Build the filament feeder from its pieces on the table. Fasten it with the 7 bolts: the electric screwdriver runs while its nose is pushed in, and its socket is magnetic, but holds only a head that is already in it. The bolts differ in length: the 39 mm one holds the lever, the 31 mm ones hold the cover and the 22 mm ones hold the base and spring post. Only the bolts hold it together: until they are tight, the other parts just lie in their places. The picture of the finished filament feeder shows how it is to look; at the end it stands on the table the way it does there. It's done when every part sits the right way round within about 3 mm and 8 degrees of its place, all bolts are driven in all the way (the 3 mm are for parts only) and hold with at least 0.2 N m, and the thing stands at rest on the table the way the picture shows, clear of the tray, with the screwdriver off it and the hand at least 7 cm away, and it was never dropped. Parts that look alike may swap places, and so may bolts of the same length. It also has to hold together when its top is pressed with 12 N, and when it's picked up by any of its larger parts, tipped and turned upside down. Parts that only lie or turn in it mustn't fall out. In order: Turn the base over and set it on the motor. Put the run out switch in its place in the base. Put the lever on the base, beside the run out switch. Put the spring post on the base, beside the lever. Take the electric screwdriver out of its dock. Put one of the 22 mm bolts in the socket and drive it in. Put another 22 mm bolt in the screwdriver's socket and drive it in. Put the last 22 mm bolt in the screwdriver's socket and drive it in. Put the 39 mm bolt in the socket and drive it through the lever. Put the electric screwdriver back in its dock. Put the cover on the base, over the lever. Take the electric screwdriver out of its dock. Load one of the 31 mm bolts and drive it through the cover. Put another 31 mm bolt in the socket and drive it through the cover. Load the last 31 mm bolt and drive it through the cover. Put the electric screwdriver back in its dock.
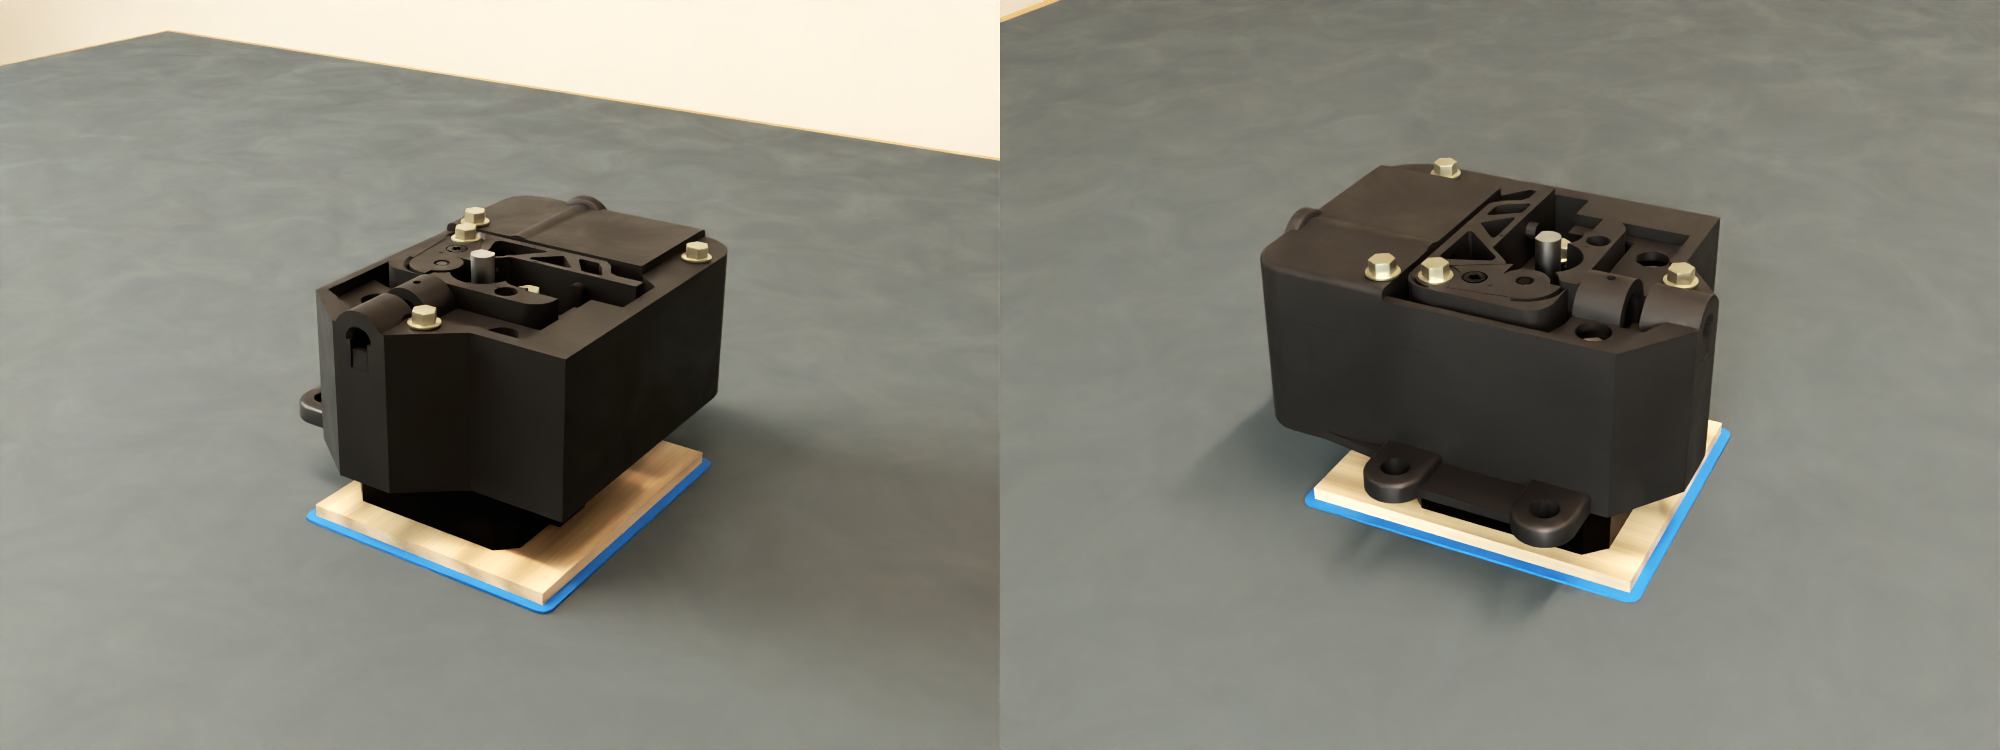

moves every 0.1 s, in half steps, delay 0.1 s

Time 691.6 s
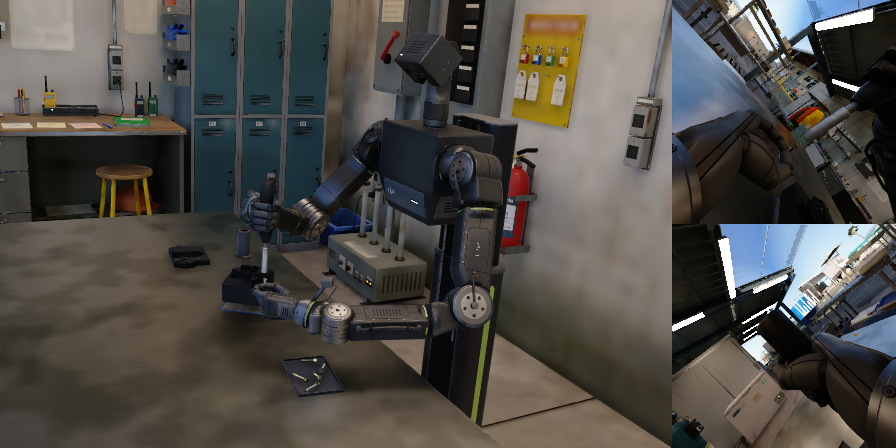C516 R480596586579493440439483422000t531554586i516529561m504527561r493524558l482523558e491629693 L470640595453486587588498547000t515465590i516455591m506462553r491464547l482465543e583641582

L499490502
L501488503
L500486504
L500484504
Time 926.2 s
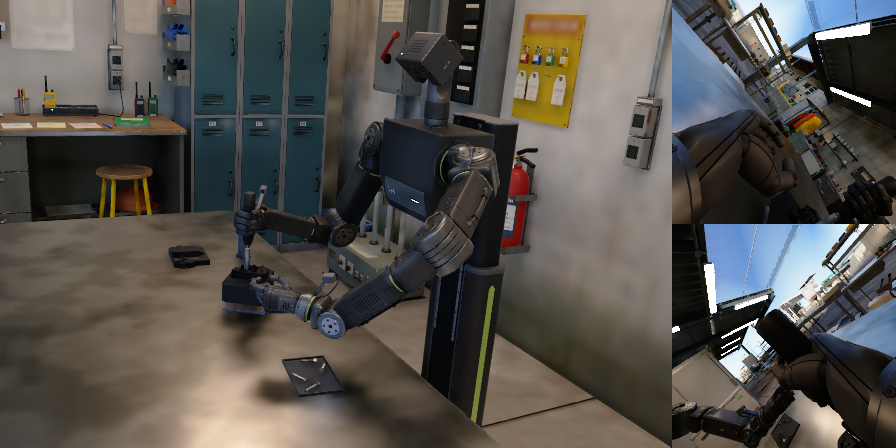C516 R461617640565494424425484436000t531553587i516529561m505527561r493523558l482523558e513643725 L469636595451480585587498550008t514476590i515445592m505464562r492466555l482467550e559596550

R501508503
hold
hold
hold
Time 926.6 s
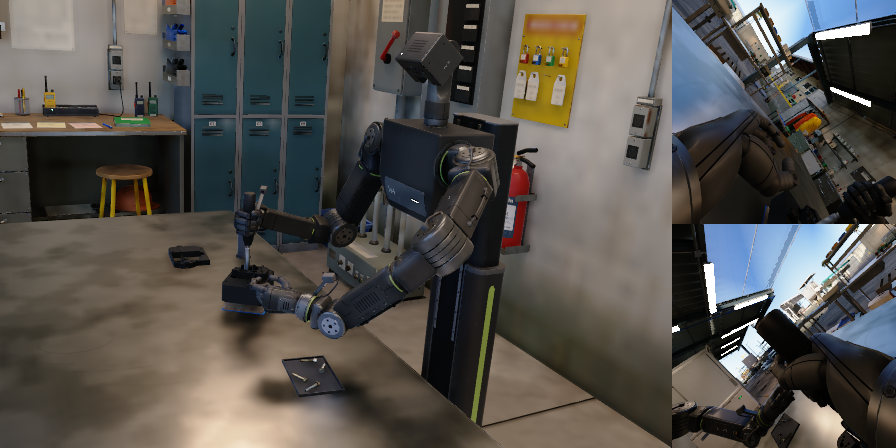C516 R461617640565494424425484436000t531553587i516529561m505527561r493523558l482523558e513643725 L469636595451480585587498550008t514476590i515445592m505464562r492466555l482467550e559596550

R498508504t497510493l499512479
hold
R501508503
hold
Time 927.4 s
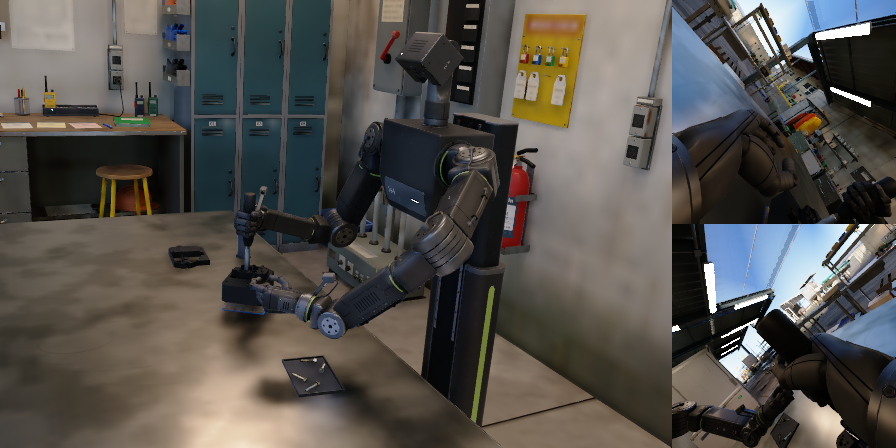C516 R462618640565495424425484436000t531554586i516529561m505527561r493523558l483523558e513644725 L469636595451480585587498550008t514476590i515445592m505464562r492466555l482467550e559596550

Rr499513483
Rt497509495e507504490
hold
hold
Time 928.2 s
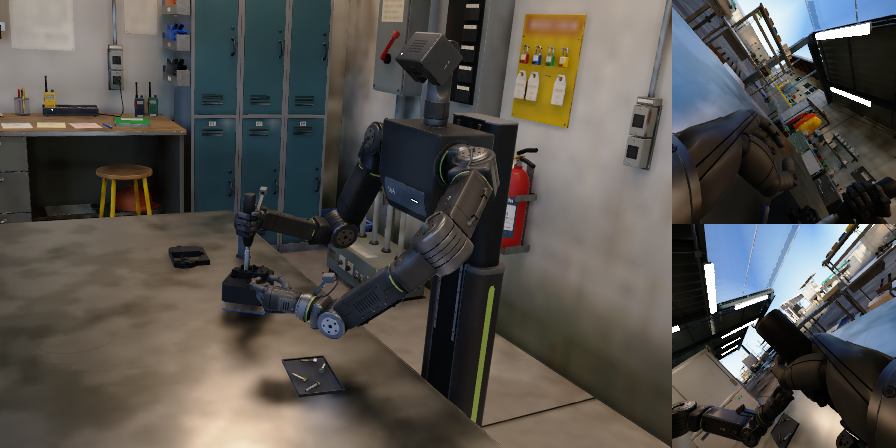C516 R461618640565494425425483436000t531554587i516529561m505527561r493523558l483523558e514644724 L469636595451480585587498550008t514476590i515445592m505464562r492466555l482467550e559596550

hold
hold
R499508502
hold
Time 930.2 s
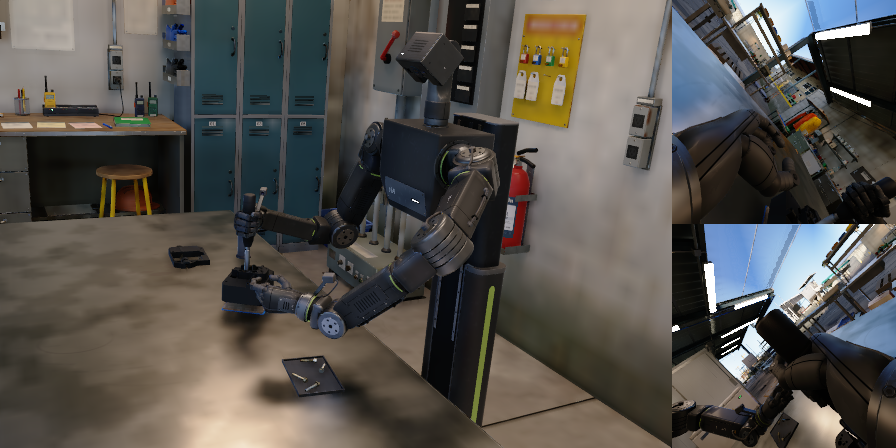C516 R462618640565495424425484436000t531554586i516529561m505527561r493523559l482523558e514644724 L469636595451480585587498550008t514476590i515445592m505464562r492466555l482467550e559596550

hold
hold
hold
hold
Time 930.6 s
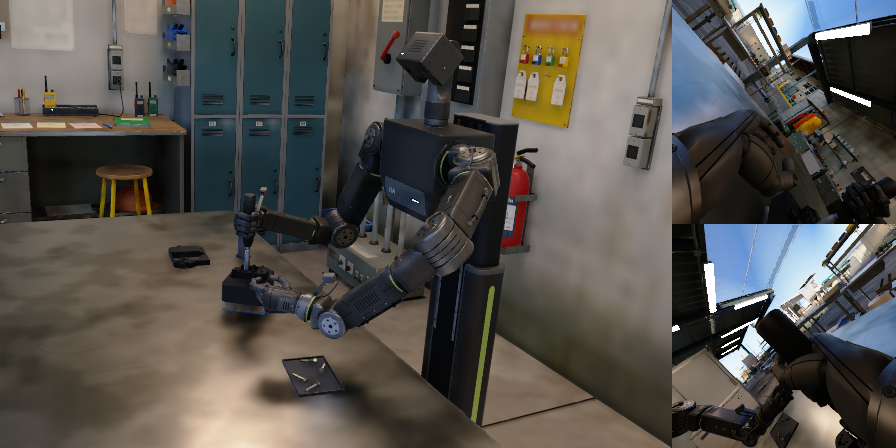C516 R462618640565495424425484436000t531554586i516529561m505527561r493523558l483523558e514644724 L469636595451480585587498550008t514476590i515445592m505464562r492466555l482467550e559596550

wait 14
Rt497509494
hold
hold
hold
Rr499513483
hold
hold
hold
hold
hold
hold
hold
hold
hold
hold
Rr498513483
hold
Rl498511479
hold
hold
hold
hold
hold
Rl499512479
hold
Ri500509481
Rt498509495
hold
hold
Ri501509481
hold
hold
hold
hold
hold
hold
Rm499511484
hold
hold
hold
hold
Rt497510493
hold
Rm500511485
hold
hold
hold
hold
hold
Rt498509495
Ri502509481
hold
hold
hold
hold
Ri501509481l498511479
hold
hold
hold
hold
hold
Rt497510493l499512479
hold
hold
hold
hold
hold
hold
hold
hold
Rt497509495
hold
hold
Ri500509481
hold
hold
hold
Ri501509481
hold
R499500502
R499490502
R499474502
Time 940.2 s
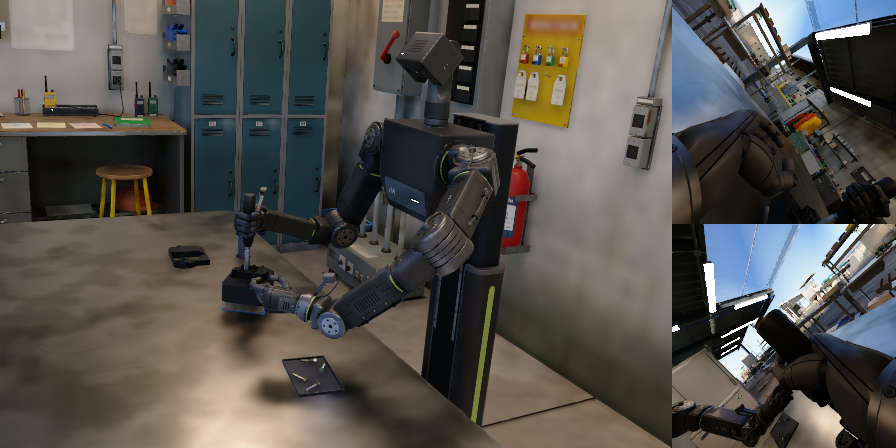C516 R461618640565495424425484436000t531554587i516529561m505527561r493523558l482523558e514644724 L469636595451480585587498550008t514476590i515445592m505464562r492466555l482467550e559596550

R501462503
R501448503
R503448504
R504462502
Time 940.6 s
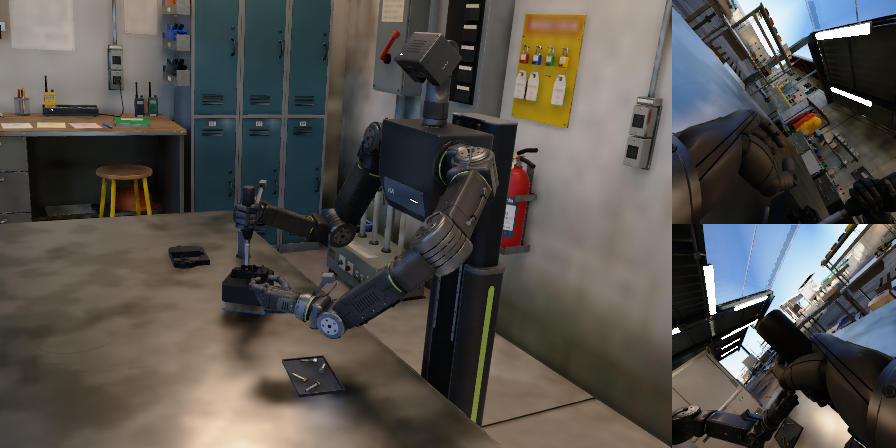C516 R461612640565493424424485436000t530554587i516529561m504527561r493523558l482523558e512643724 L469636595451480585587498550008t514476590i515445592m505464562r492466555l482467550e559596550

R502480501
Rt498510493
hold
hold
Ri502509481
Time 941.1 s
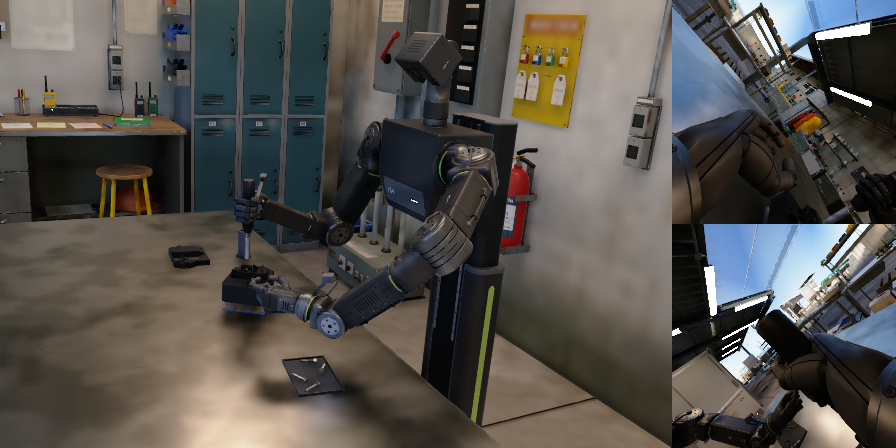C516 R461609640565493424424484436000t531554586i516529561m504527561r493523558l482523558e511642725 L469636595451480585587498550008t514476590i515445592m505464562r492466555l482467550e559596550

Rt498509494
hold
hold
hold
hold
hold
hold
Ri501509481
hold
hold
hold
Rl498511479
hold
hold
hold
hold
Rl499512479
hold
Rm500511486
hold
Rr499513484
hold
hold
hold
Rl499512479
Rm500511485
hold
hold
hold
hold
Rt497509495
hold
hold
hold
hold
hold
Rr498513483
hold
hold
hold
hold
hold
hold
hold
hold
hold
hold
Rt498510494
hold
hold
hold
hold
hold
hold
Rt497510493
hold
hold
hold
Rr499513483
hold
hold
hold
hold
hold
hold
Rt498509494
hold
Rm499511485
hold
hold
hold
hold
hold
hold
Rm500511485
hold
hold
hold
hold
Rl498511480
hold
hold
hold
hold
Rl499512480
Rr498513484
hold
hold
Rm500511484
hold
hold
hold
hold
Rl499512479
hold
hold
Rt497509495
Rm500511485
hold
hold
Rr499513483
hold
hold
hold
hold
hold
hold
hold
hold
Rt498510494
hold
hold
hold
hold
hold
Rt498510493
hold
Rr498513483
hold
hold
hold
hold
hold
Rt497510493
hold
hold
Rt497509494
hold
hold
hold
hold
Rt498509495
hold
hold
hold
hold
hold
Rl499511480
hold
hold
hold
hold
hold
Rr499513484
hold
hold
hold
hold
hold
hold
hold
hold
Rm499511486
hold
hold
hold
hold
Rm500511485
hold
hold
hold
hold
hold
hold
hold
Rm500511485l498511479
Rr498513483
hold
hold
hold
hold
Rl499512479
hold
hold
hold
hold
hold
Rl499512479
hold
hold
hold
hold
hold
hold
Rt497510493
hold
hold
hold
hold
Rt498509494r499513483
hold
hold
hold
Rt498509495
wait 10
Rt497510494
hold
hold
hold
hold
hold
hold
hold
Rr498513484
hold
Rt497510493
hold
hold
hold
hold
hold
Rt498509494
Li500501500
Rm500511484 L503498499504500500500t500495500i500505500
L504498497513498500500
L507496495525496499500
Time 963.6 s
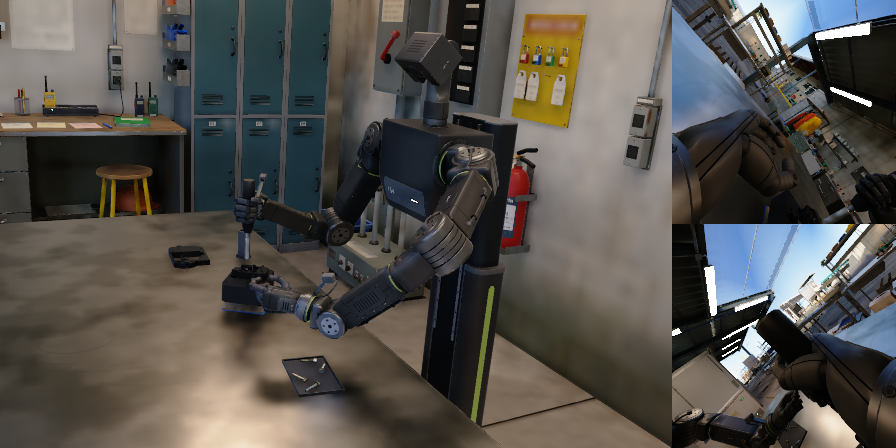C516 R461609640565493424424484436000t531554586i516529561m505527561r493523558l482523558e511642725 L469636595451480585587498550007t514475590i515447592m505464562r492466555l482467550e559596550

L509494491536496500500
L510494489543494499500t500503500i500501499
L512494488546494498500t501499498i501506497m500499500r500500499l500500499
Rr499513483 L512494488547494499500t501492495i502511494m500500498r500500497l500500498
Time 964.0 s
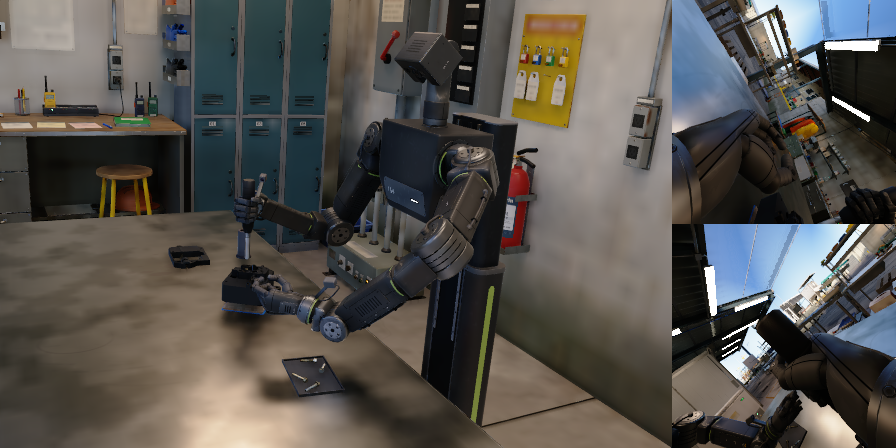C516 R461609640565493424424484436000t531554586i516529561m505527561r493523558l482523558e511642725 L470635593449466579585488551002t514471590i515450592m505464562r492466555l482467550e560599551

L512494488547494499500t502487493i503513492m500500497
L512494490549494499500t499501502i499495502m500500501r500500501l500500501
L512492490547494499500
L512492493547494499500m500500502e502516505
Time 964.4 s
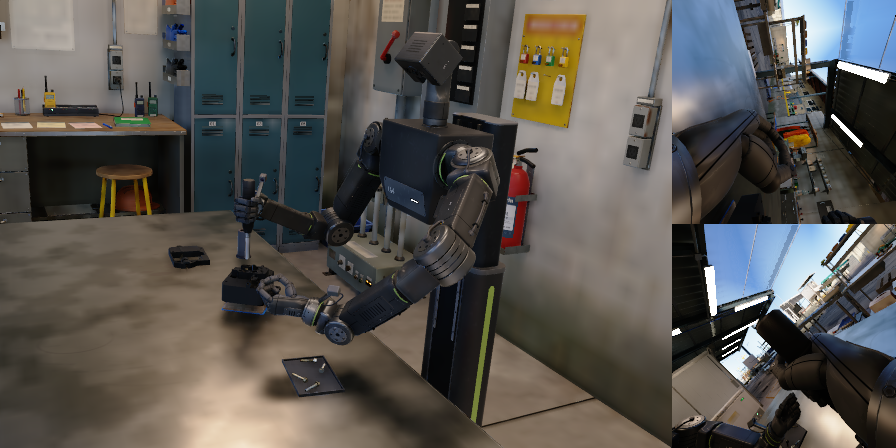C516 R461609640565493424424484436000t531554586i516529561m505527561r493523558l482523558e511642725 L472634591446446564583473548000t515467587i516457588m505464560r492466553l482467548e562602551

Rm500511485 L513494491547492499500m500500501
L512494493547492499500
L511494492547494499500i500500501
L511492492549494499500
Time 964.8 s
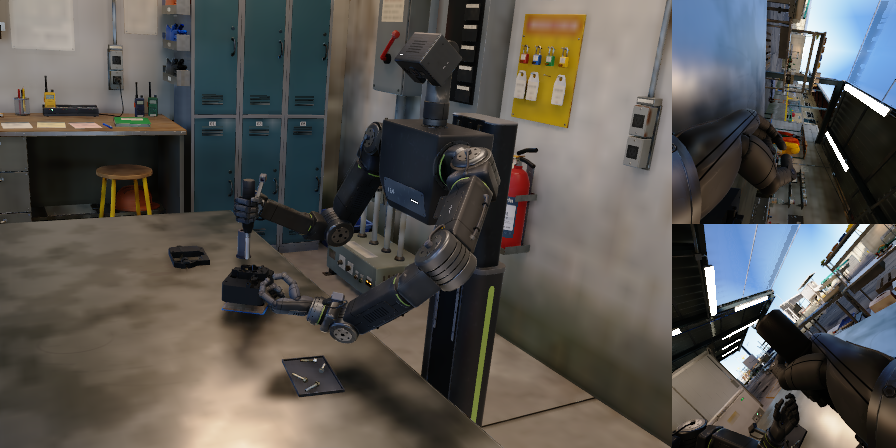C516 R461609640565493424424484436000t531554586i516529561m505527561r493523558l482523558e511643725 L473632588443432545581460542001t514470590i515450591m505464562r492466555l482467550e563605552

L511492492549494499500e517522506
L511490492547494499500
L513492491547494499500
L513492491547494499500
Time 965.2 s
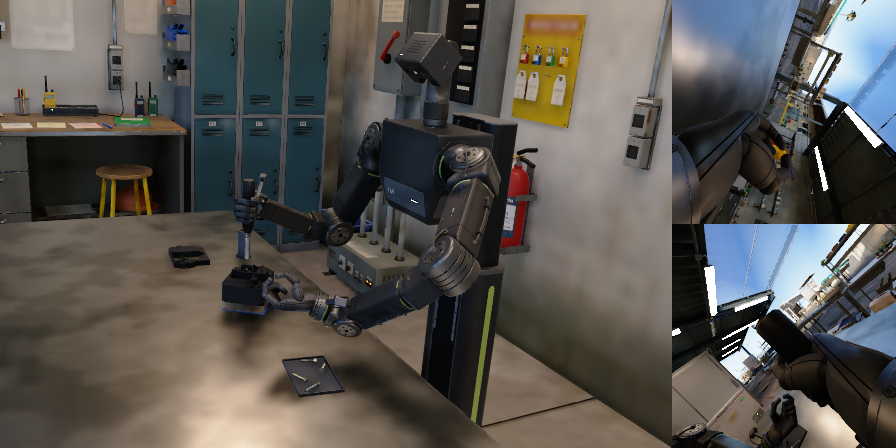C516 R461609640565493424424484436000t531554586i516529561m505527561r493523558l482523558e511643725 L475631586441422522580449532001t514471590i515450592m505464562r492466555l482467550e565608553

L511490492547494499500e522522506
Rl499511480 L510490494547494499500
L511488492547494499500
L512488490547494499500
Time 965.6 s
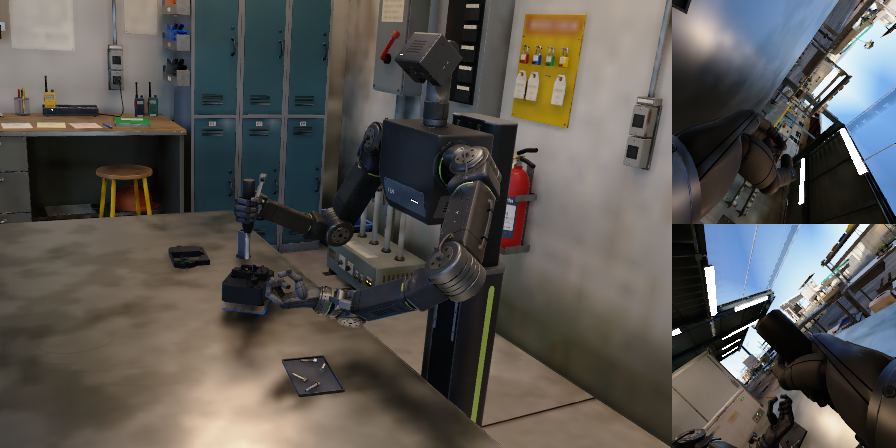C516 R461609640565493424424484436000t531554586i516529561m505527561r493523558l482523558e511643725 L476630583439420498578440519001t514471590i515450592m505464562r492466555l482467550e569611553

L510488489547494499500
L509488491547494499500e518512504
L511488492547494499500
L512486493547494499500e522514506
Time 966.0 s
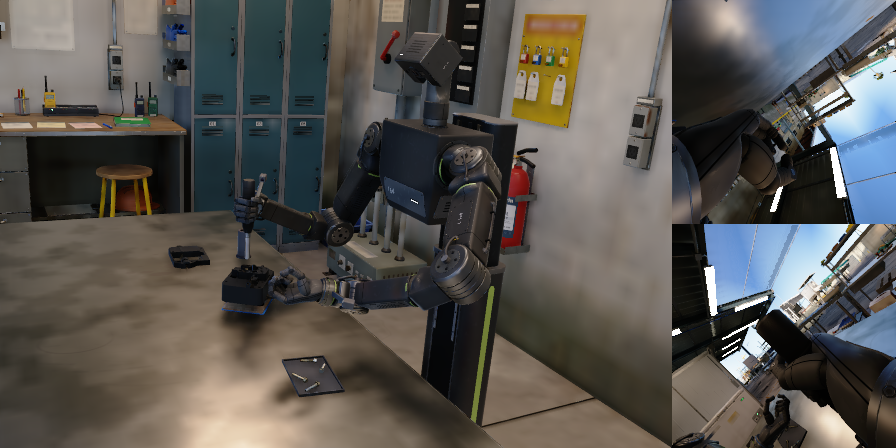C516 R461609640565493424424484436000t531554586i516529561m505527561r493523558l482523558e511643725 L477628581439425474577436505001t514471590i515450592m505464562r492466555l482467550e572612554

L512486493549494499500
L512486490549494499500
L512486490547492499500
L512488490547492499500
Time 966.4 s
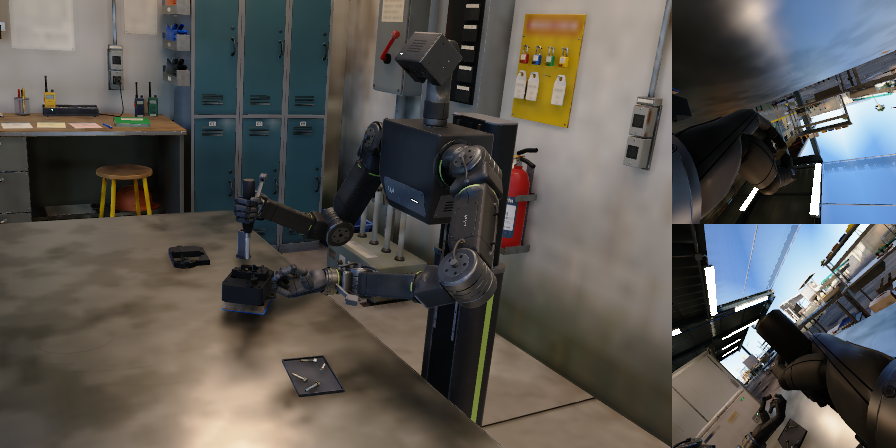C516 R461609640565493424424484436000t531554586i516529561m505527561r493523558l482523558e511642725 L479627579440436452576436489001t514471590i515450592m505464562r492466555l482467550e575614554

L512490490547492500500
L509492491547492503500
L509492491547490503500e513514506
L510496489547490505500
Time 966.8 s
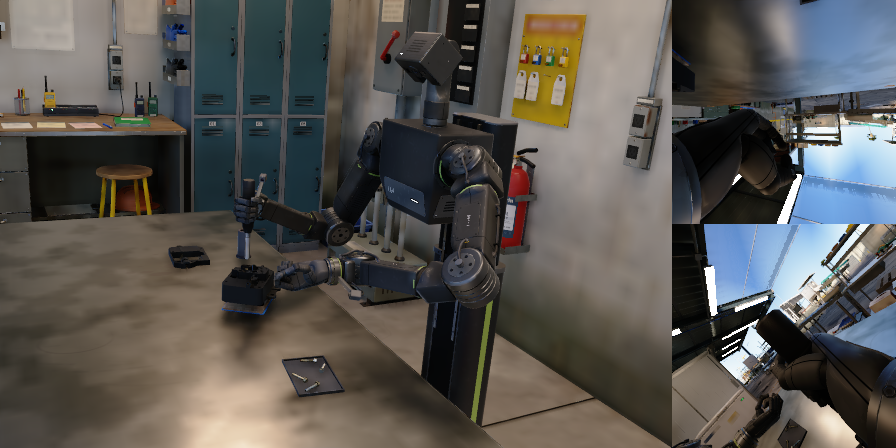C516 R461609640565493424424484436000t531554586i516529561m505527561r493523558l482523558e511642725 L481626576442453434577441476001t514471590i515450592m505464562r492466555l482467550e577614554

Rr498513484 L511498487546488507500e517526515
L511502487545486508500
L511506487544484510500e516538526
L509508486543482512500e515540529
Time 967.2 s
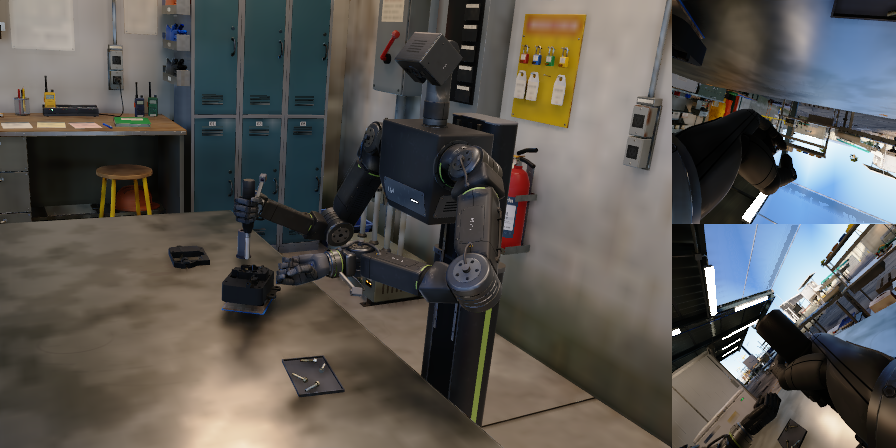C516 R461609640565493424424484436000t531554586i516529561m505527561r493523558l482523558e511643725 L482626574448471419580451466001t514471590i515450592m505464562r492466555l482467550e579617555

L509512486543482512500e517548537
L509516486540480513500e516552545
L509520486540478515500e518558555
L509522486540476515500e515562565
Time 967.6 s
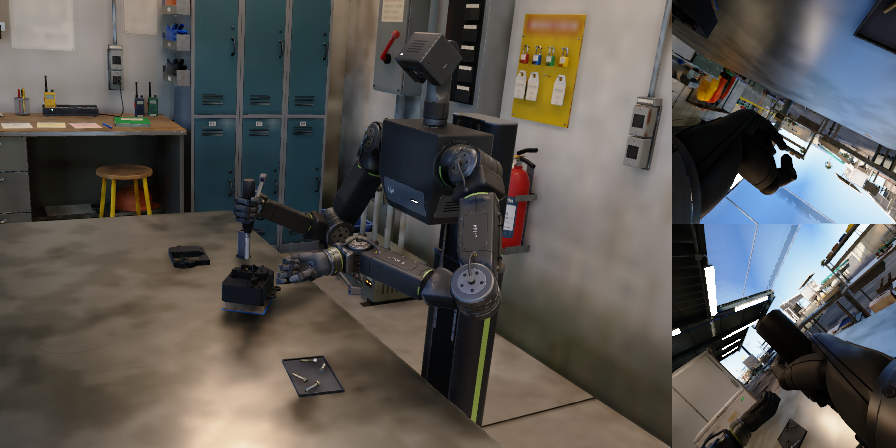C516 R461609640565493424424484436000t531554586i516529561m505527561r493523558l482523558e511643725 L484629571459490410587466464001t514471590i515450592m505464562r492466555l482467550e582624561

L509522486539476517500e515564574
L509524486537476516500e511556570
L510526485537476516500
Rm499511485 L507526486537474516500e502542565
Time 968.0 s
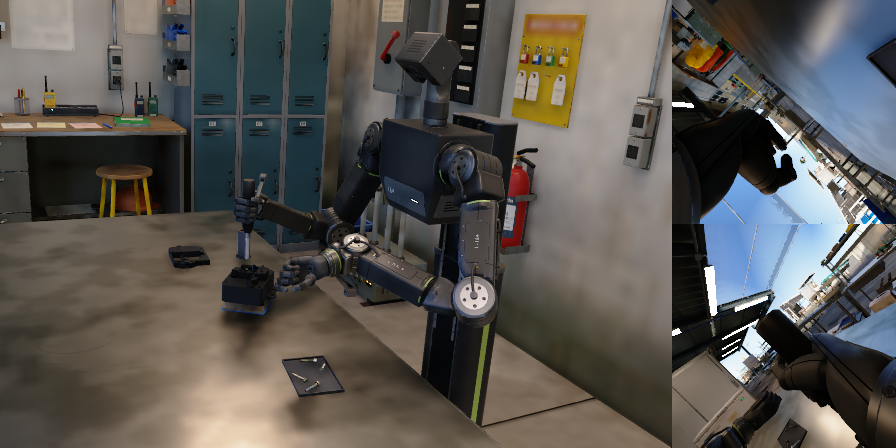C516 R461609640565493424424484436000t531554586i516529561m505527561r493523558l482523558e511643725 L485633568471508405594482470001t514471590i515450592m505464562r492466555l482467550e585635572

L508524484539474517500
L507524486539474517500e496538567
L510522485539476517500e496534567
L510522485537476516500
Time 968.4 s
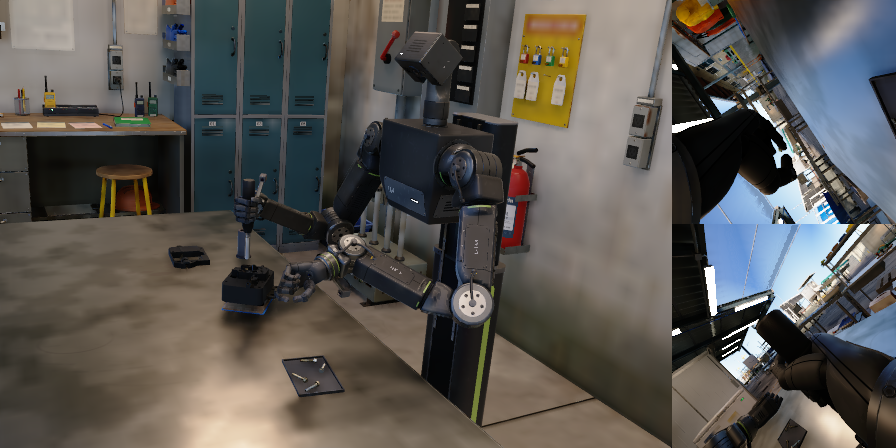C516 R461609640565493424424484436000t531554586i516529561m504527561r493523558l482523558e511642725 L486639566484528405598496482001t514471590i515450592m505464562r492466555l482467550e585641582

L511520483537476516500
Rm500511485 L511520483537474516500
L511520483539474517500e489506519
L511522483539474517500
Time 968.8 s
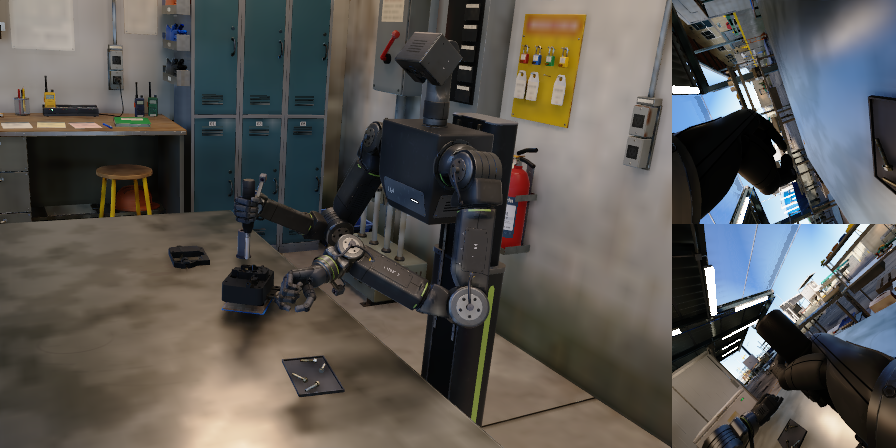C516 R461609640565493424424484436000t531554586i516529561m504527561r493523558l482523558e511642725 L488643563494547412600507497001t514471590i515450592m505464562r492466555l482467550e584645590

L509522482539476517500
L509524482537476516500
Rr499513483 L508524484537476516500
L511526483537476516500
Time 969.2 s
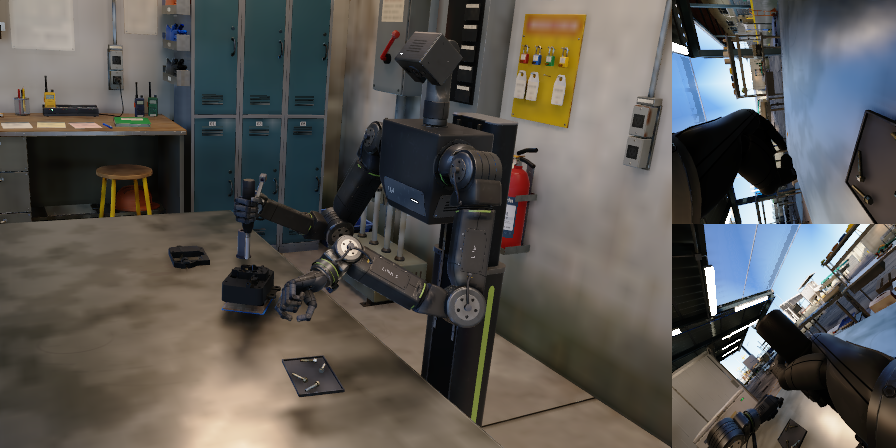C516 R461609640565493424424484436000t531554586i516529561m504527561r493523558l482523558e511642725 L489647560500566425598516514001t514471590i515450592m505464562r492466555l482467550e583646593

L511524483539474517500
L511524481539474517500
L511524481539476517500
L512526479537476516500
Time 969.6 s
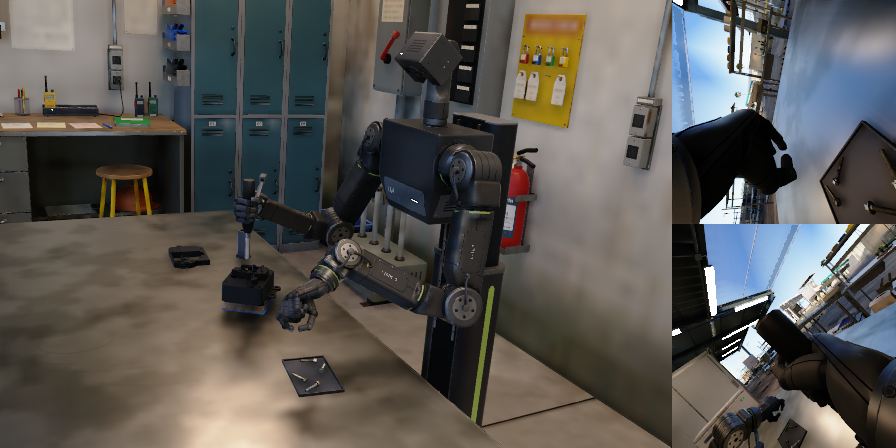C516 R461609640565493424424484436000t531554586i516529561m504527561r493523558l482523558e511642725 L491652558503581441593519532001t514471590i515450592m505464562r492466555l482467550e581647597

L514526480537476516500
L514526480539474517500e496500498
L514526480539474517500e502496483
Ri502509481 L513524477539476517500
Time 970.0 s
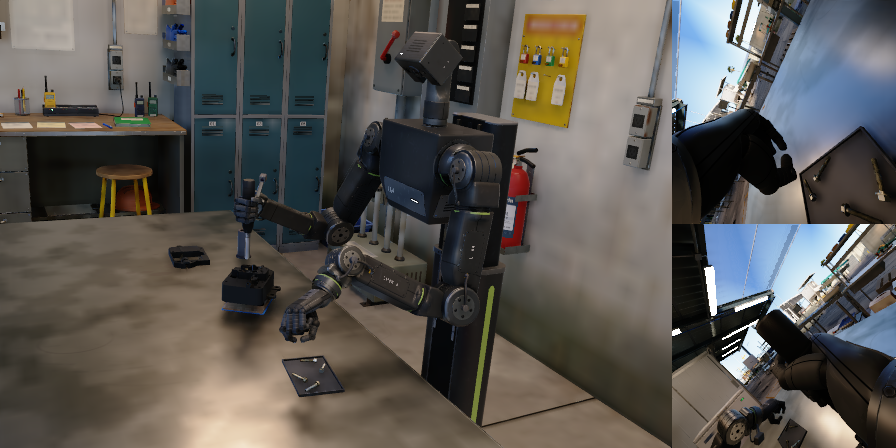C516 R461609640565493424424484436000t531554586i516529561m504527561r493523558l482523558e511642725 L492657555502591459586519547001t514471590i515450592m505464562r492466555l482467550e580647600

Rm500511486 L513526477537476516500e504496482
L512530479535476515500e508496484
L511540483533478514500
L510548489526484510500
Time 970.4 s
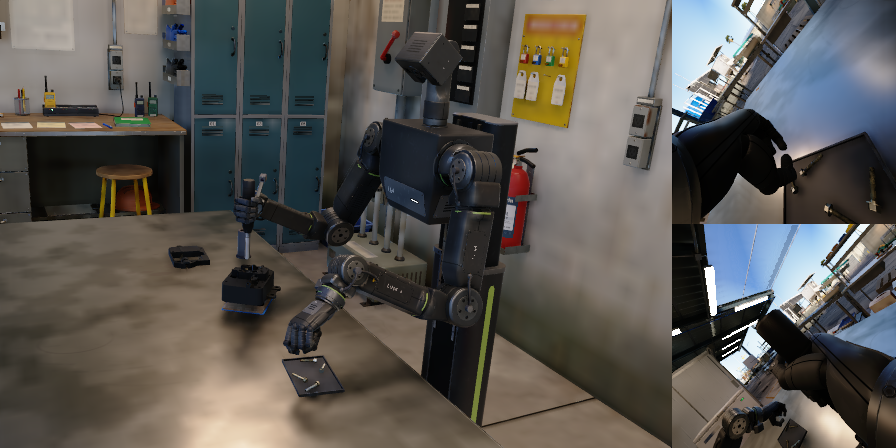C516 R461609640565493424424484436000t531554586i517529561m505527561r493523558l482523558e511642725 L494662552497598482576514564001t514471590i515450592m505464562r492466555l482467550e581647597

L507552495
L504542500
L503524499
Ri501509481
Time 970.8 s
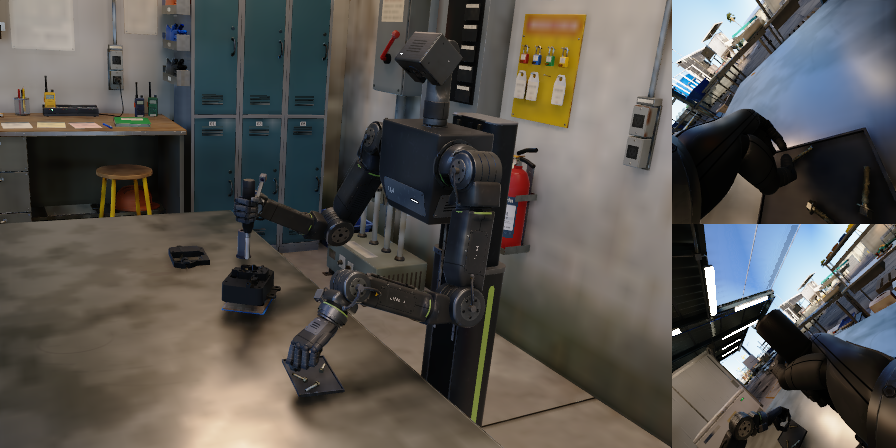C516 R461609640565493424424484436000t531554586i517529561m505527561r493523558l482523558e511642725 L495670551494600494571509570001t514471590i515450592m505464562r492466555l482467550e582647598

hold
Rm500511485
Rt497509495
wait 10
Rr498513484
hold
Rl498511479
hold
hold
hold
hold
Rt498510494l499512479
hold
hold
hold
Rt498510493
hold
Rl499512479
hold
hold
hold
Rr499513483
hold
hold
hold
hold
hold
hold
hold
Rt497509494
hold
hold
hold
hold
hold
hold
hold
hold
hold
L502500501
L504504502
L505508503500502500500
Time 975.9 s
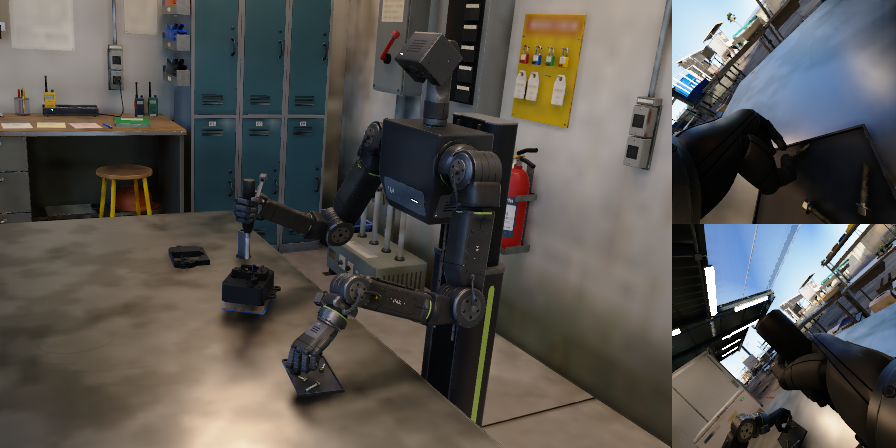C516 R461609640565493424424484436000t531554586i516529561m505527561r493523558l482523558e511642725 L495672551494600493570509570001t514471590i515450592m505464562r492466555l482467550e582647598

Rr498513483 L505510503
L504510502
L502510501
Rm499511485 L502510501
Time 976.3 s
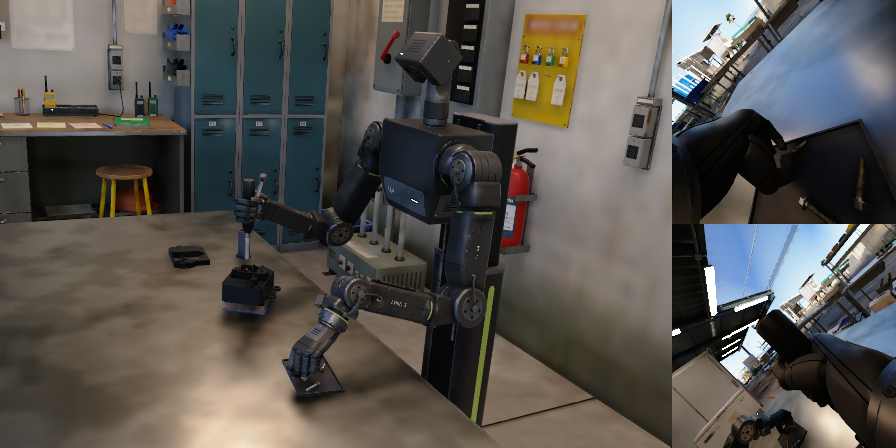C516 R461609640565493424424484436000t531554586i516529561m505527561r493523558l482523558e511642725 L495673551494600494571509570001t514471590i515450592m505464562r492466555l482467550e583647598

L502510501
L502508501
L500506500
hold
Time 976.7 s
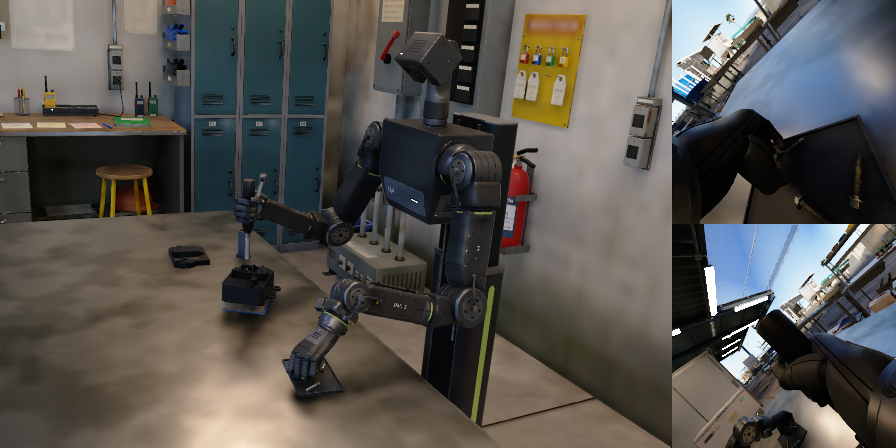C516 R461609640565493424424484436000t531554586i516529561m504527561r493523558l482523558e511642725 L495675551494600494571509570001t514471590i515450592m505464562r492466555l482467550e584647599

hold
L502500501t501500500
L502502501
Rm500511484
hold
hold
Lt501500501
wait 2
L502498501
Lt500501501
Rm500511485
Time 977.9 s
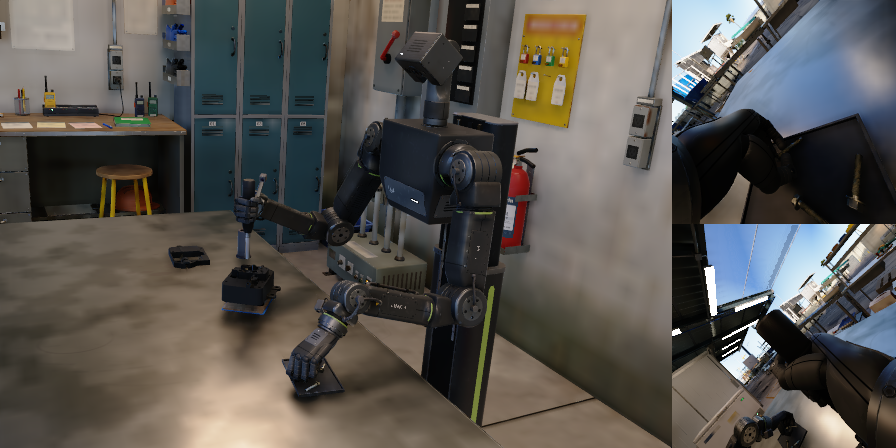C516 R461609640565493424424484436000t531554586i516529561m504527561r493523558l482523558e511642724 L495676551494600494571509570000t515470590i515451592m505464562r492466555l482467550e583647599

hold
Lt500501501
Rr499513484
Lt500502501
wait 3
Lt499500500i500501499
L500502500t500496498i500504498m500500499l500500499
Lt501492496i502508496m500500497r500500497l500500498
Lt502487493i503511493l501500498
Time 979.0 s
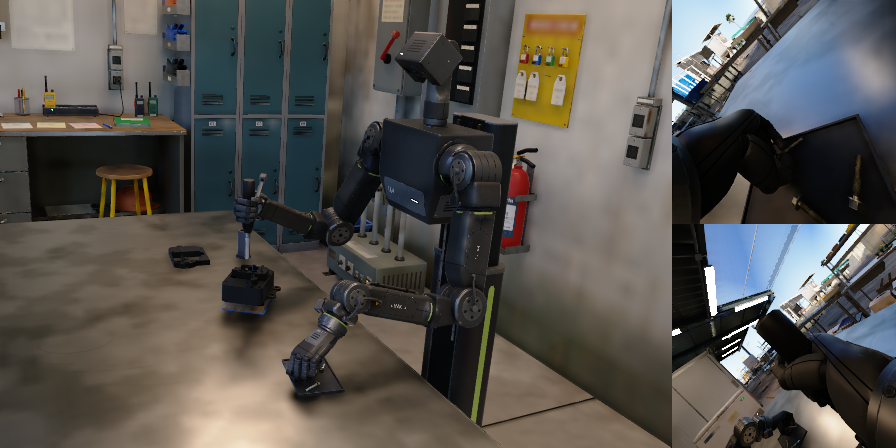C516 R461609640565493424424484436000t531554586i516529561m505527561r493523558l482523558e511642725 L495676551494600494571509570000t514470590i515452591m505464562r492466555l482467550e583647599

L503500499t502486492i503513492m500500497l501500498
Lm500500497r500500498l501500498
L503502499r500500498l500500498
L502504501t502487493i503513492m500500497r500500498l500500498
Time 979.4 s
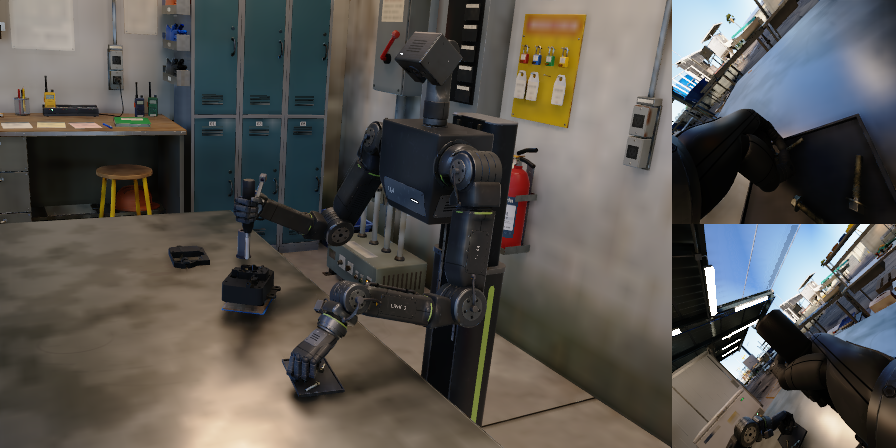C516 R461609640565493424424484436000t531554586i516529561m505527561r493523558l482523558e511642725 L495676551494600494571509570000t515466588i516455590m505464558r492466552l483467547e583647599

Lr500500498l500500498
Lm500500497r500500498
Lr499500498l500499498
Lm500499498
Lr500499499
Lm500499499r500499499l500499499
hold
Lr500499499
hold
